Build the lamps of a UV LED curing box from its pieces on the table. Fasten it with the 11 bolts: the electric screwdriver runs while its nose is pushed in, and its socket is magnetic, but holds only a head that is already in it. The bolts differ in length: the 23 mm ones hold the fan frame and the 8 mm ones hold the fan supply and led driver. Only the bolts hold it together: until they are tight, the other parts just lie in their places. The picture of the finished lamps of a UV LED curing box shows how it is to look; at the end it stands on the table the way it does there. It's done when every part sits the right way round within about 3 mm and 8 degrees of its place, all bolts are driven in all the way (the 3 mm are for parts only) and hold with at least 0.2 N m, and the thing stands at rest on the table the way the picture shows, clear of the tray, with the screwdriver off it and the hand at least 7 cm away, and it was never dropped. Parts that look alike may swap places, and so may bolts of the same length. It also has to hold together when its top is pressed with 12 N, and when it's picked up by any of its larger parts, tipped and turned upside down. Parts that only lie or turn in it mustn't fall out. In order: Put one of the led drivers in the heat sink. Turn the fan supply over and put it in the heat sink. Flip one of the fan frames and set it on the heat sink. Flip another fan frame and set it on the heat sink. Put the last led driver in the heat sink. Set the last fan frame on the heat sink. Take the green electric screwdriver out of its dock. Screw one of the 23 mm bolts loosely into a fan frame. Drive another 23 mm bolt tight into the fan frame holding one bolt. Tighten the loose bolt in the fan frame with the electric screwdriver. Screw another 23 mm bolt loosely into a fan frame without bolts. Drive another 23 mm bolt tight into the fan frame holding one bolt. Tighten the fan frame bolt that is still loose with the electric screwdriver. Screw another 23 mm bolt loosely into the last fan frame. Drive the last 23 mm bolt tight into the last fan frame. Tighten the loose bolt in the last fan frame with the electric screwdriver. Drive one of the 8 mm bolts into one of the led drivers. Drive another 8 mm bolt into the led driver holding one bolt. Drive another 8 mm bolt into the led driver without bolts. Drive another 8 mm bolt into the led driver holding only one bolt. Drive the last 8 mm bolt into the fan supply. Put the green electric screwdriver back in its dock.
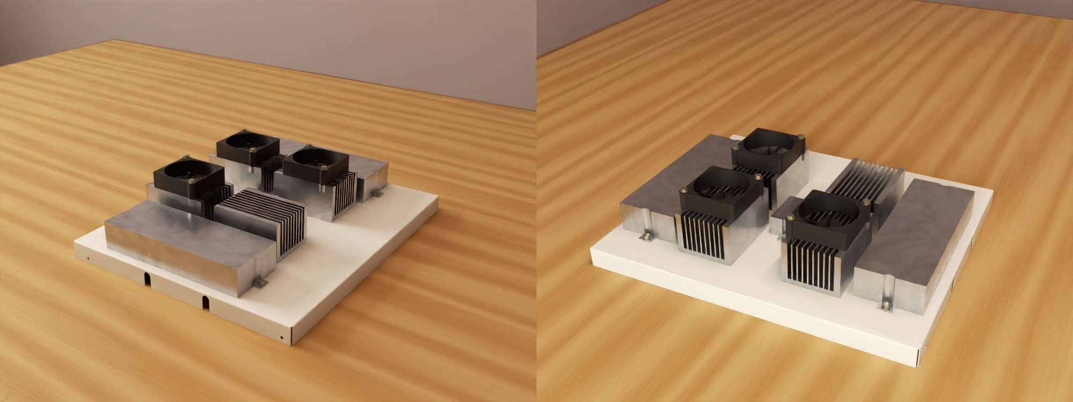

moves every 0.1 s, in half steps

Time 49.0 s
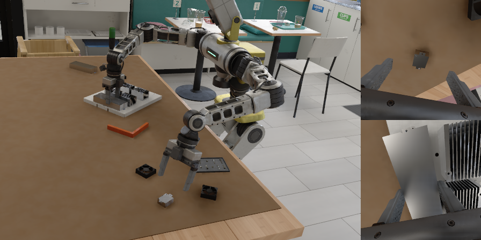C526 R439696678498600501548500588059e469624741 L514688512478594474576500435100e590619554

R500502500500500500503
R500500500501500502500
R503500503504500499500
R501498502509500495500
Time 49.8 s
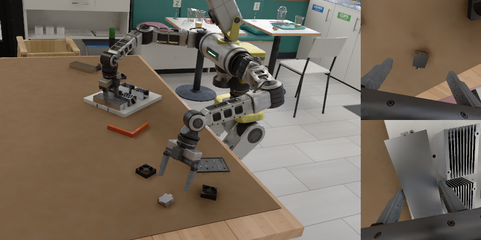C526 R437694678509598520548478585062e468624728 L514688512478594474576500435100e590619554

R478492511527508482500
R479494513519508486500
R486496512512506492500
R495498510505502496500
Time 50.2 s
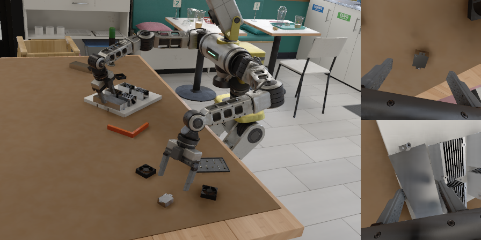C526 R434692680521592533549460578063e470627713 L514688512478594474576500435100e590619554

R499500511
R502502511
hold
R504500505
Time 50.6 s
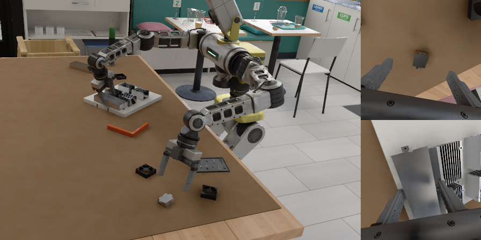C526 R434692682521592534549460578063e470627715 L514688512478594474576500435100e590619554

R504500505
hold
hold
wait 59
L499504498
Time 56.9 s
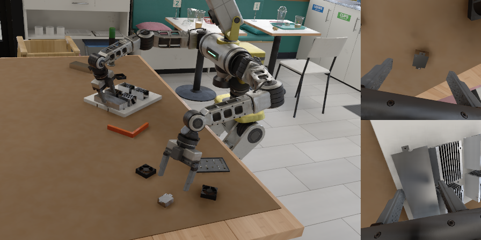C526 R434692682521592534549460578063e470626716 L514688512478594474576500435100e590619554

R500498500 L495516494
R497494497 L490528488500498500472e473496499
R496480493 L486542483
R497464490 L483546480500498500460
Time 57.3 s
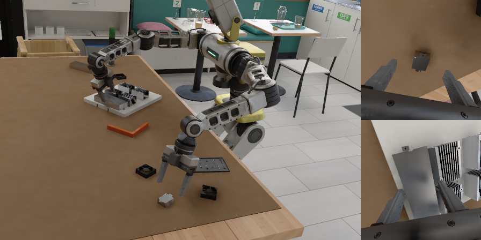C526 R434691682522592534549460578062e470626714 L512693510478594474577500436085e584619554

R496450493 L488544484500498500480
R499448498 L491532489500500500490
R498460501 L495522494
R500474500 L496512495
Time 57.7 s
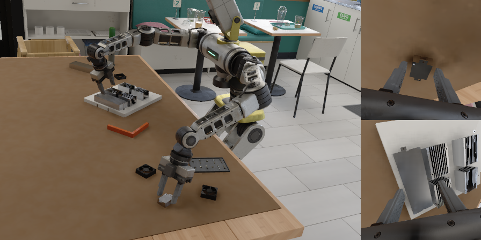C526 R433680681521592534549460578062e470621714 L510702507478594474577500436050e578621554

R500488500 L499506498
R500496500 L500502500
hold
hold
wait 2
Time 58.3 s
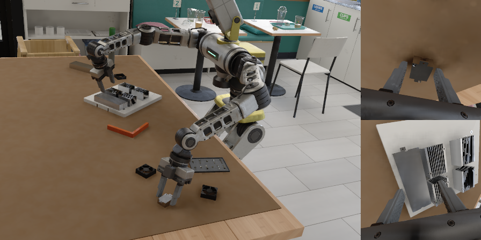C526 R433679681522592534549460578062e470620714 L509703507478594474577500436050e578622554

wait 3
L500500500500500500460
L500500500500500500460
L500500500500500500460
L500500500500500500490
